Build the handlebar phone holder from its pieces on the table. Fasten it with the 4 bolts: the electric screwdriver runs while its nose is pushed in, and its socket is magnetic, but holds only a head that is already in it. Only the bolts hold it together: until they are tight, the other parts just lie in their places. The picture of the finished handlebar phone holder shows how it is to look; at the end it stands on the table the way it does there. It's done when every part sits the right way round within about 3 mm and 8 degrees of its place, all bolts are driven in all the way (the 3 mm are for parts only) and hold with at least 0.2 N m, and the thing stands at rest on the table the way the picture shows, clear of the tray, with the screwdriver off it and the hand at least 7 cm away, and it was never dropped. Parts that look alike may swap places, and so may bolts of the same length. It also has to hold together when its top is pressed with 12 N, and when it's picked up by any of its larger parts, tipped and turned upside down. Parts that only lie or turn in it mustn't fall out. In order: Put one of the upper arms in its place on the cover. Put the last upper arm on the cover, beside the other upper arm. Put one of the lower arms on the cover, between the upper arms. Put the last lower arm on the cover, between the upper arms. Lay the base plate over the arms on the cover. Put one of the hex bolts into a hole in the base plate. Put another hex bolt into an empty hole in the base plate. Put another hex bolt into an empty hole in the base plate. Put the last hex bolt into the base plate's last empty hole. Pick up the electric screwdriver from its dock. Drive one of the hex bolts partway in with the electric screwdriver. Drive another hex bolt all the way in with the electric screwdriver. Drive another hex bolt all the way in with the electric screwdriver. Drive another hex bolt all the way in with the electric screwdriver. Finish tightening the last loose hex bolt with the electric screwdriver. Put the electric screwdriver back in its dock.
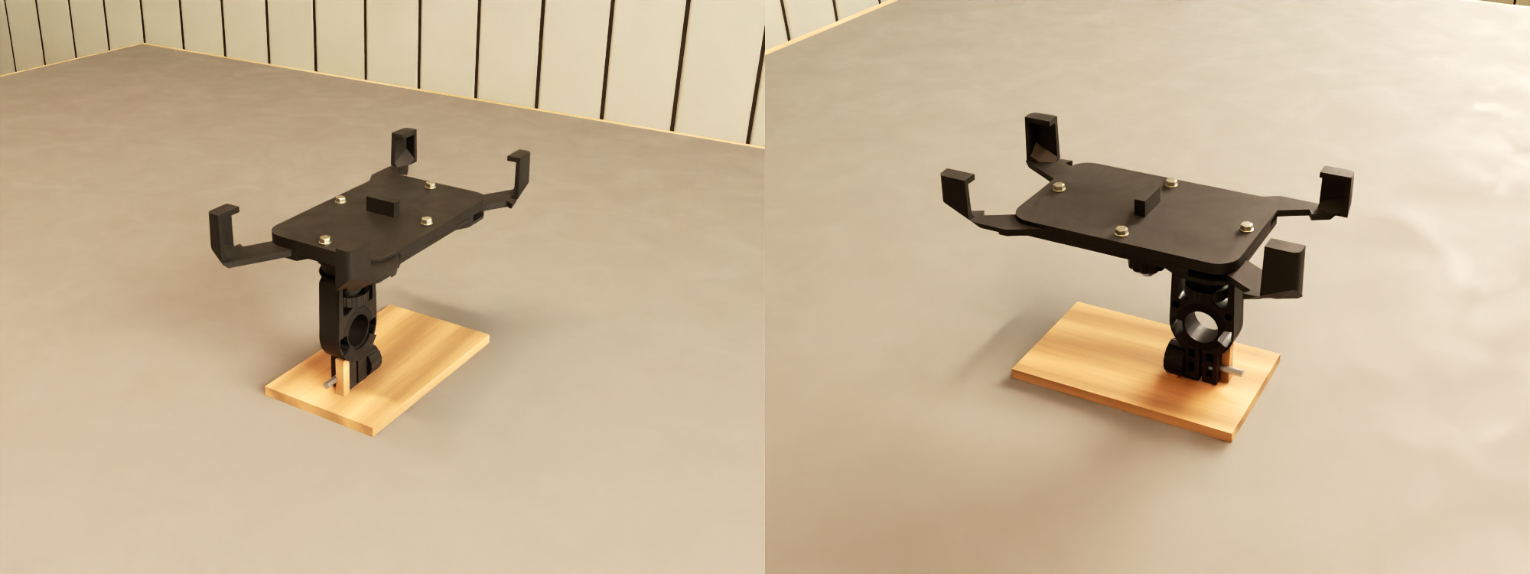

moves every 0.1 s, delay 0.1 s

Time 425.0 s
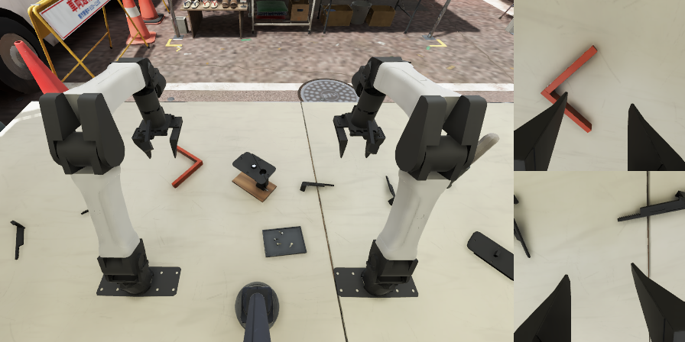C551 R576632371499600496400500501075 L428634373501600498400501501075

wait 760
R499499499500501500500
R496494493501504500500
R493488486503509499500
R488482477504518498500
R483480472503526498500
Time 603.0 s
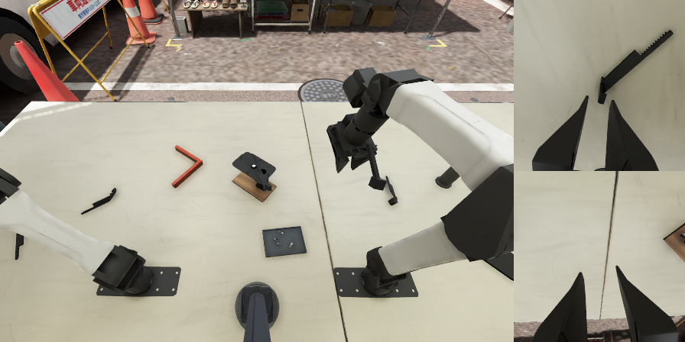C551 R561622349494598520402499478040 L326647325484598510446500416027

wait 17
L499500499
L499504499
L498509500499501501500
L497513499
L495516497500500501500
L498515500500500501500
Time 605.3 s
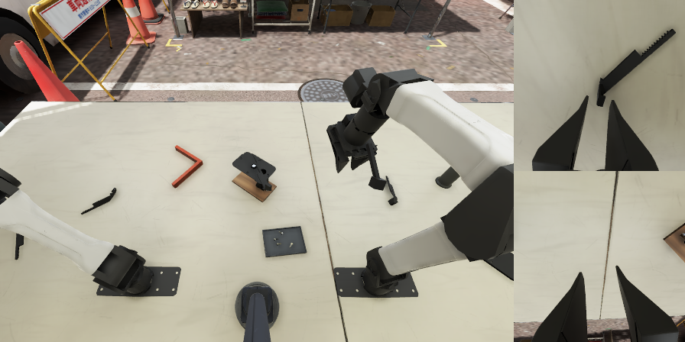C551 R561622349494598520402499478040 L325650324483598510446499416027

L500511500
L500507498
hold
L500503499
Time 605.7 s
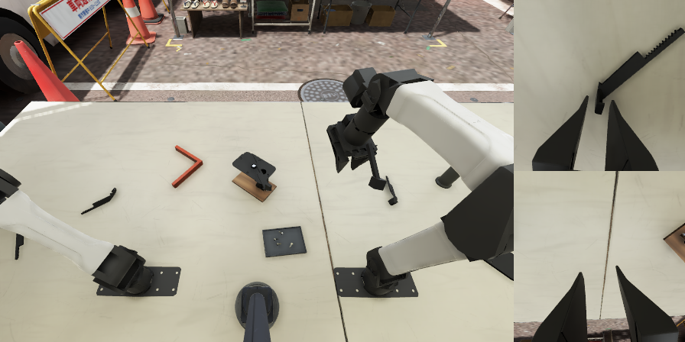C551 R561622349494598520402499478040 L325653325482598510446498416027

L500503499499500499473
hold
L499503498500500500500
hold
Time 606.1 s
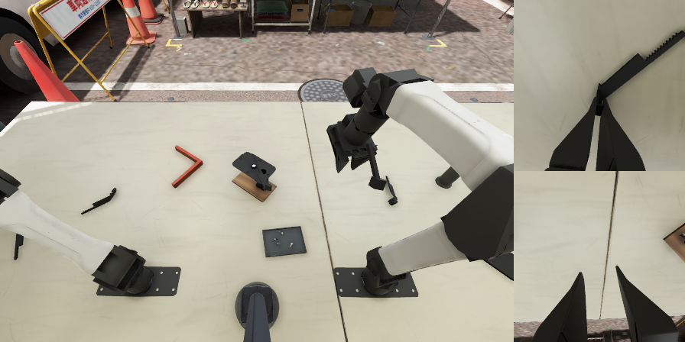C551 R561622349494598520402499478040 L324653324482598510446498416007

L501503500
hold
L500503498
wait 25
L501497501
L503489504
L507481510501500500500
L513474520
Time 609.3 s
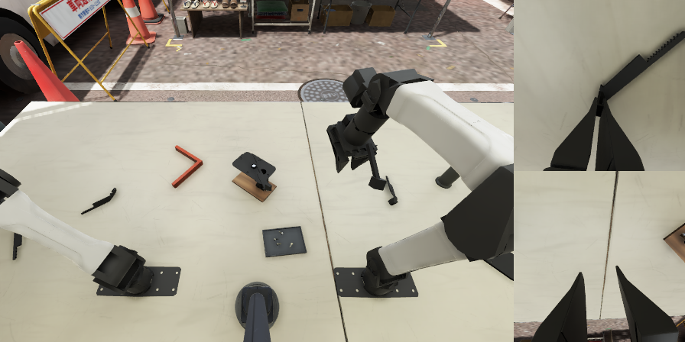C551 R561622349494598520402499478040 L325652325482598509445498416007

L521472530
L528472539502500501500
L533477542502500500500
L536481542502500499500
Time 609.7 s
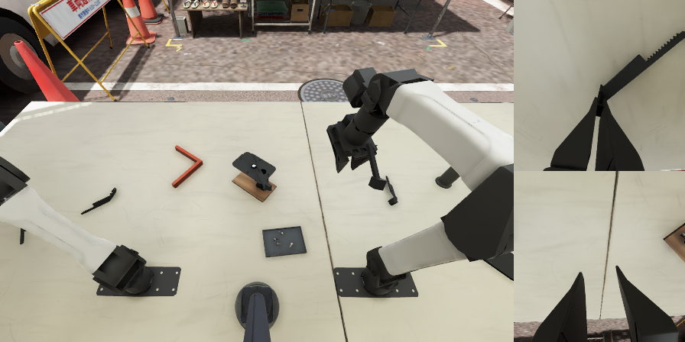C551 R561622349494598520402499478040 L335643337483598511445500416007

L540485541501500498500
L543487539501500498500
L546489537501500499500
L548491534502500499500
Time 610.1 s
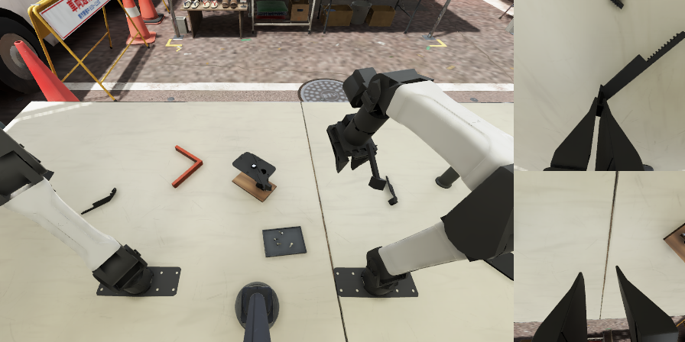C551 R561622349494598520402499478040 L348639351485598512445502417007

L551493532501500498500
L551494529501500498500
L553494527
L555495524501500499500
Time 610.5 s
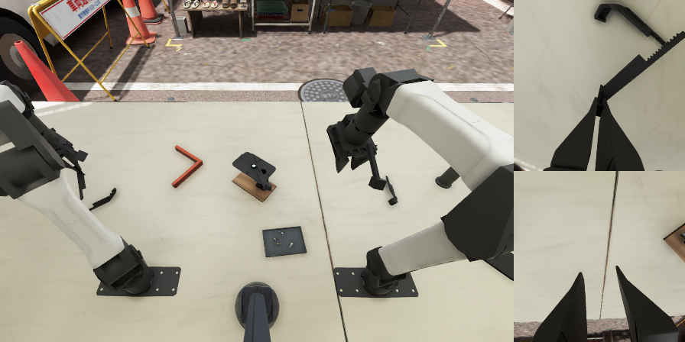C551 R561622349494598520402499478040 L366636364488598514445505417007

L556496522502500499500
L555498518502500498500
L556499515501500498500
L558500512500499498500
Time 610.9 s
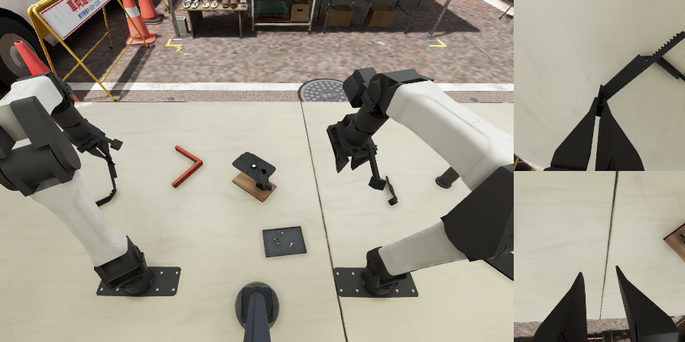C551 R561622349494598520402499478040 L390635373491598516445509417007

L560501508501499498500
L561501503501500498500
L559503498
L558505495501500499500
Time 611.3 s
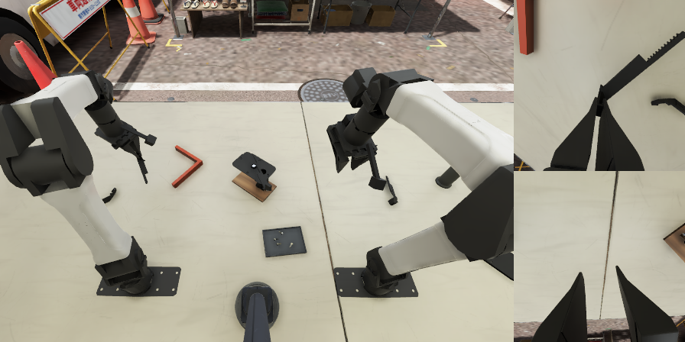C551 R561622349494598520402499478040 L413636376494598517445510417007

L557507491501500498500
L557507488
L556510483500500498500
L554515478
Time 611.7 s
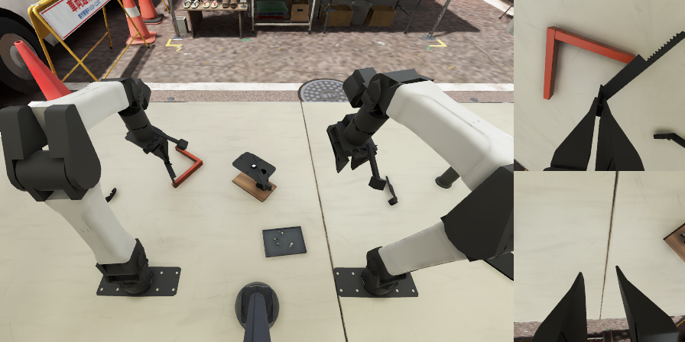C551 R561622349494598520402499478040 L435639372496598517445512417007

L548521476500500498500
L544525477501500498500
L534526482
L524524487500499500500
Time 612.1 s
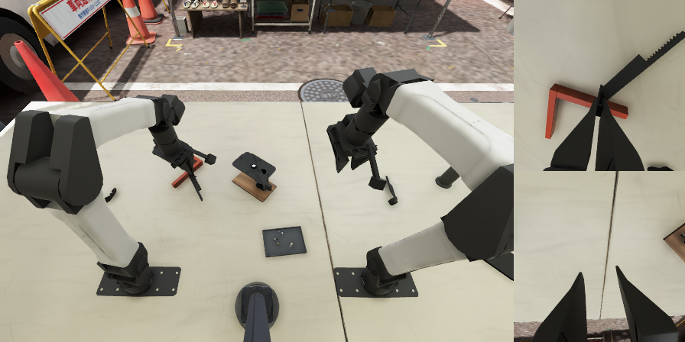C551 R561622349494598520402499478040 L451646365499599517446514417007

L513519493
L505515497
L500512498499500500500
L499509498
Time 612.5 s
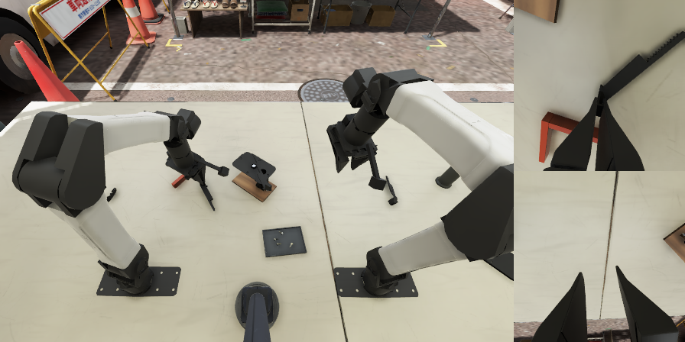C551 R561622349494598520402499478040 L458653362499598518446514417007

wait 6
L500505499
L500504499500500500500
L499503500500500500516
hold
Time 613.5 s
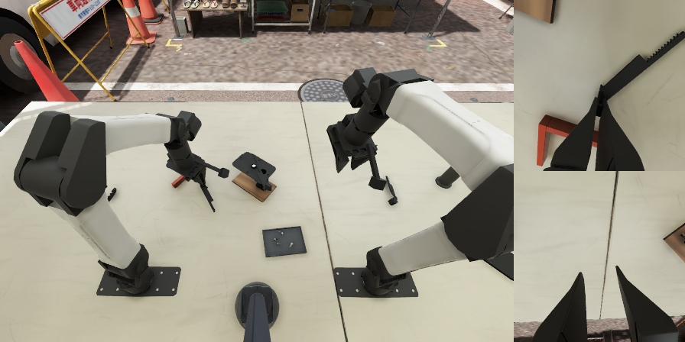C551 R561622349494598520402499478040 L458654362499598517446514417020

hold
hold
hold
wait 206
R498498503500499500500 L500500501
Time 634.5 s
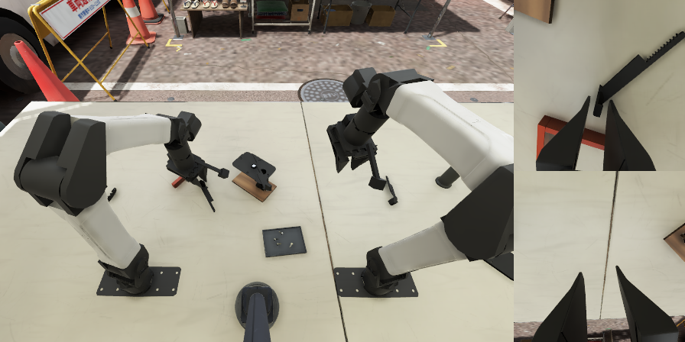C551 R561622349494598520402499478040 L458655361499599517446514417023

R491494507500497500500 L501493502
R483487513501495500500 L500486502501501500500
R472478521503491501500 L494478503
R465472526504489502500 L486473501502505500500
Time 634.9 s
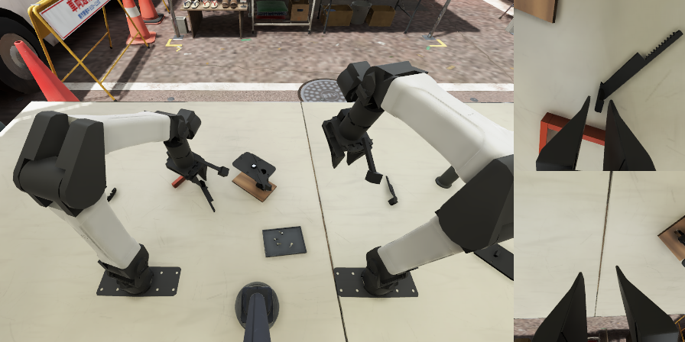C551 R555617354492597521404499472040 L457651362499599517446514417023

R458472528504488502500 L472470500502510502500
R454477526504488502487 L461470496502514503500
R450484523505487502500 L454471491502518504500
R448490521505487503500 L451471486503520505517
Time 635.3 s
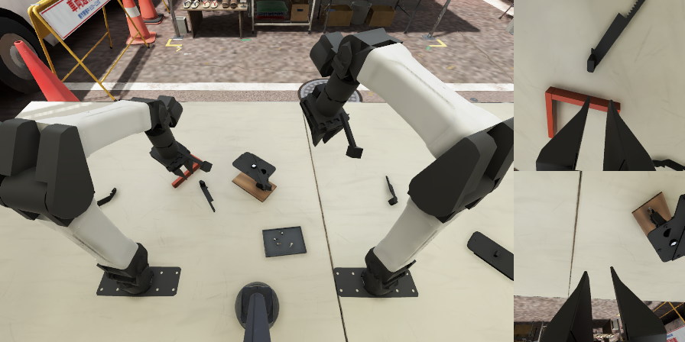C551 R539608364486596526410498457027 L444640360498598520432513428023

R444495521505487503500 L451471484503520506500
R441501519505487503500 L452471482503520506500
R439508512504487503500 L452472478502520507500
R439515506503487502500 L452473473502520507500
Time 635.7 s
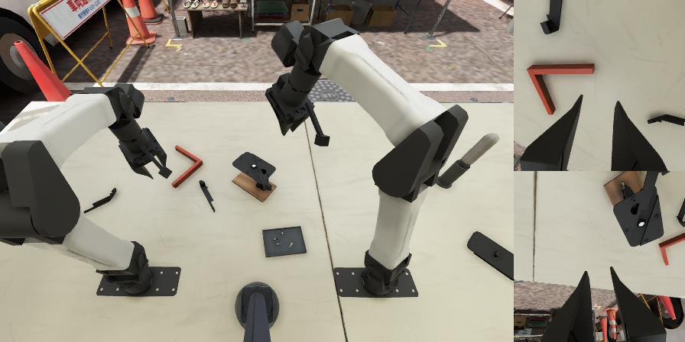C551 R517607371477593528418498442027 L425630354496597523415509449040

R439521503502487501500 L455474471502520508500
R441527500501488501500 L462477473502518507500
R445532497501489501500 L473482478501514506500
R448535494502489501500 L483487484500510504500
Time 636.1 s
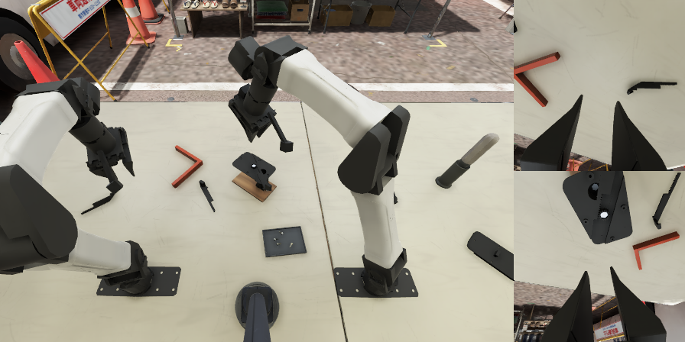C551 R496617371472592526428498431027 L410622344492596526405501470040

R449537492502489502500
R451539491502490503500 L498496497
R454540490502490502500
R456541487501490501500
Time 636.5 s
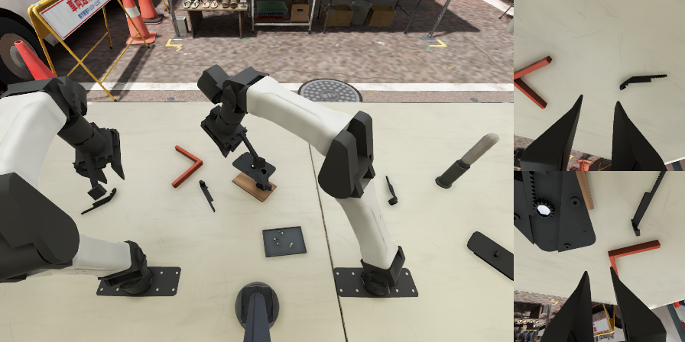C551 R479628369466590526437498423027 L408620342492596526403499474040

R458541484501490501500
R463539483501492501500
R471532485501494501500
R479524489500495501500
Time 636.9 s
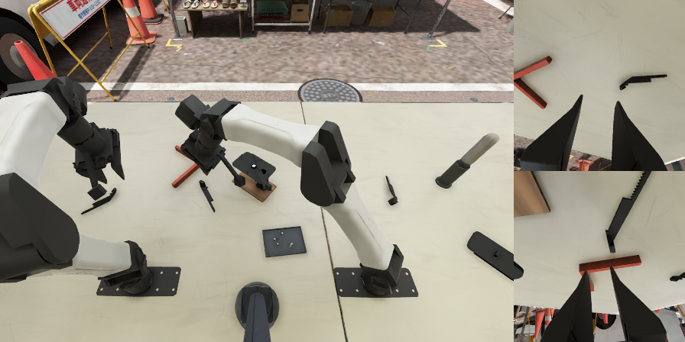C551 R463643363461589523446498416027 L408621342492596526403499474040

R488517492
R495512494500498500500
R499508496
R500506497
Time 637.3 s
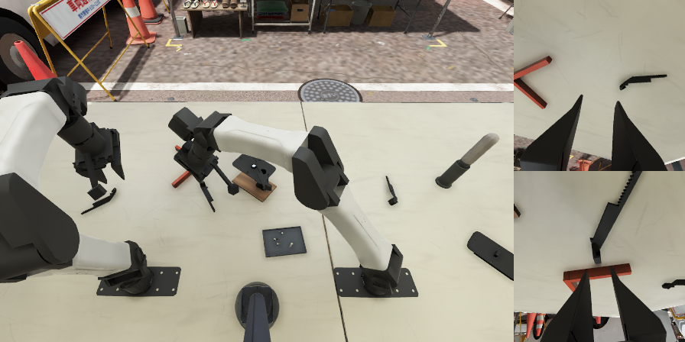C551 R460647361460589522449498414027 L408621342492596526403499474040

R499502498500499500500
hold
hold
R499500499
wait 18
R499501500
R498507505500500500500
R497513507500500499500
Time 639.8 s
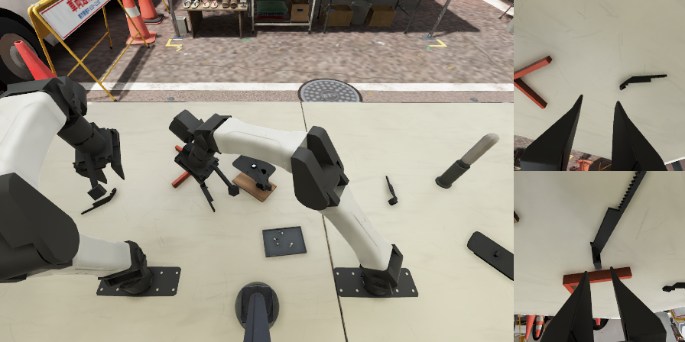C551 R460648361460589522449498414027 L408620342492596526403499474040

R496519508
R496519507
R496515506
R497509505
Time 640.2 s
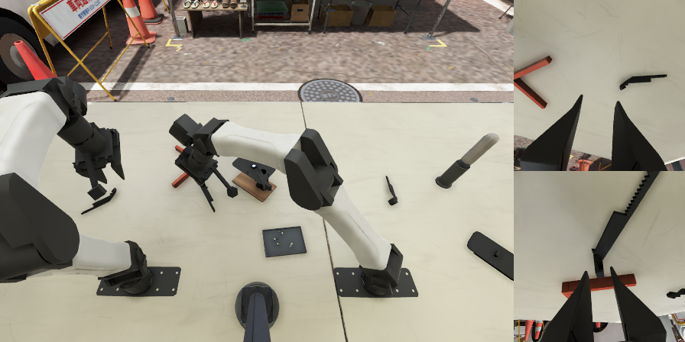C551 R459654363461589522449498414027 L408620342492596526403499474040

hold
hold
R499501502500500500473
hold
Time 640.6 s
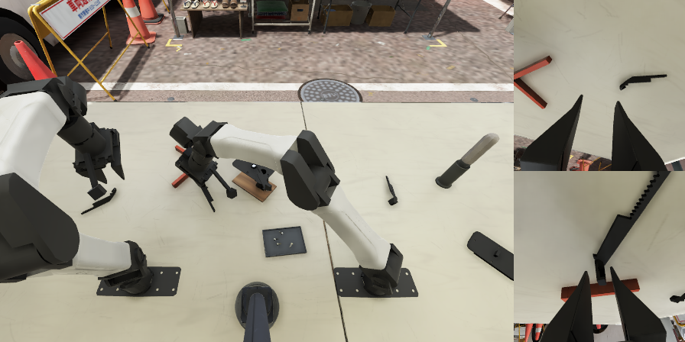C551 R458655364461589522448498414027 L408620342492596526403499474040

hold
R501502502
hold
hold
hold
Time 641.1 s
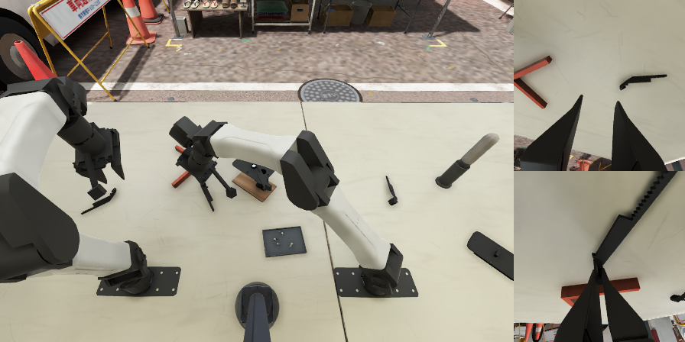C551 R458655364461589522448498414007 L408620342492596526403499474040

hold
hold
hold
hold
hold
hold
hold
hold
hold
hold
hold
hold
hold
hold
hold
hold
hold
hold
hold
hold
hold
hold
hold
hold
hold
hold
hold
hold
hold
hold
hold
hold
hold
hold
hold
hold
hold
hold
hold
hold
hold
hold
hold
hold
L500498500
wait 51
R500501501 L499499500501499499500
R501497501 L497502501500494499500
R502489503 L493505503498487498500
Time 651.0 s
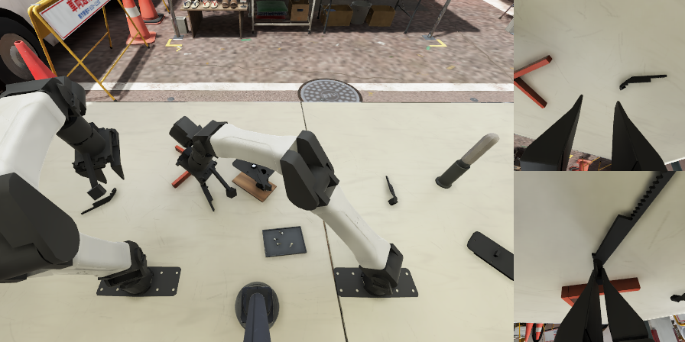C551 R458654364461589522448498414007 L408621342491596526404499471040

R504478505 L489510505497477495500
R506465509501501501500 L485514506497470493500
R511454513502501503500 L483517506497465493500
R515448515503501504500 L482517507497464494482
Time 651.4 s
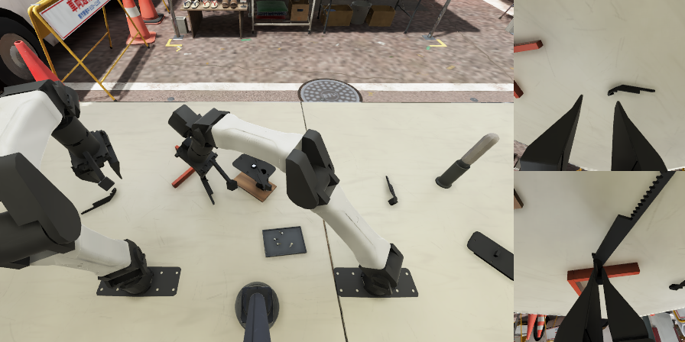C551 R460646367460589523448499415007 L404625343491598520417504445040

R518445517505502506500 L481519507497463494500
R519445519506502507500 L480519507497463494500
R524450520506502506500 L478519506496463494500
R529459521505502505500 L477520504496463494500
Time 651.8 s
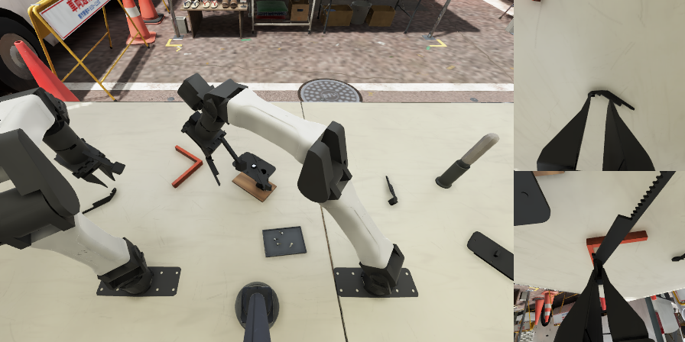C551 R468625374455584530445500416007 L396633346492599510458506409022

R534474523502503501500 L476520502496463494500
R536491523499503497500 L475520500496462495500
R536506521496503495500 L473520499496462496500
R532516518495503495500 L472520499496463496500
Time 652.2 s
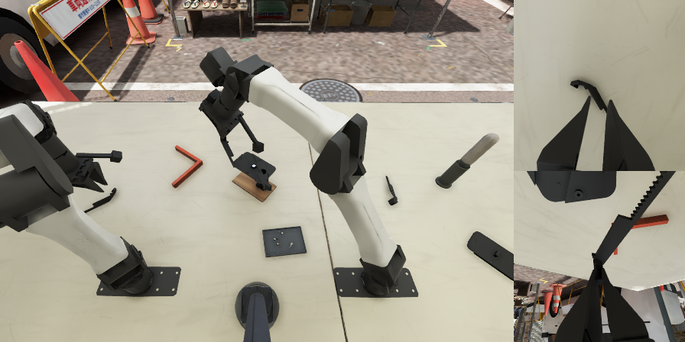C551 R480621382458585531442501418007 L388639346496600502500502400022

R525517513497502496500 L471520497496464496500
R519518507497501497500 L474520495496467497500
R513513505498501499500 L480519494497473498500
R507508502499501500500 L487516495498482498500
